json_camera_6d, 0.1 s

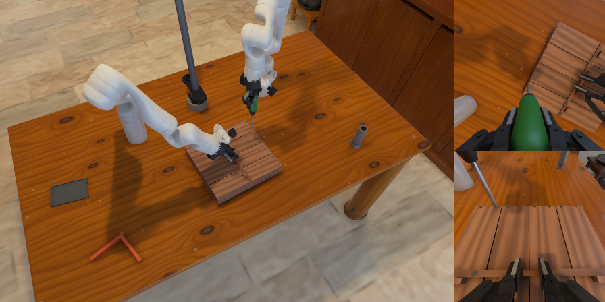R 23 4 1365, 55 18 81, 50 71 -50, 28. L 104 -202 1337, 2 58 82, -55 69 -47, 36. Camera 1966, 1 -58 -82
{"right": {"position": [0.023, 0.004, 1.365], "rotation": [0.668, -0.682, -0.297, 0.501, 0.708, -0.498], "gripper": 0.028}, "left": {"position": [0.104, -0.202, 1.337], "rotation": [0.836, 0.440, -0.328, -0.549, 0.688, -0.474], "gripper": 0.036}}

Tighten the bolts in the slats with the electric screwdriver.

{"right": {"position": [0.023, 0.004, 1.365], "rotation": [0.668, -0.682, -0.298, 0.501, 0.708, -0.498], "gripper": 0.028}, "left": {"position": [0.104, -0.199, 1.343], "rotation": [0.835, 0.440, -0.330, -0.549, 0.689, -0.472], "gripper": 0.000}}
